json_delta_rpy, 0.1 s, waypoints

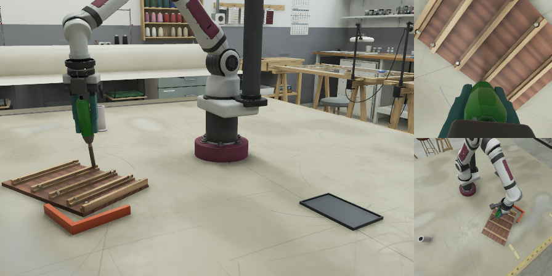R 417 53 141, -4 -9 -100, 91 -42 0, 29. Camera 574 1058 379, -43 -87 -26, -90 44 0

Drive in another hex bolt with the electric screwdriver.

{"arm": {"position": {"x": -1.4, "y": -2.2, "z": -0.2}, "rotation": {"roll": 0.6, "pitch": -0.1, "yaw": -0.1}, "grip": 0.00}}
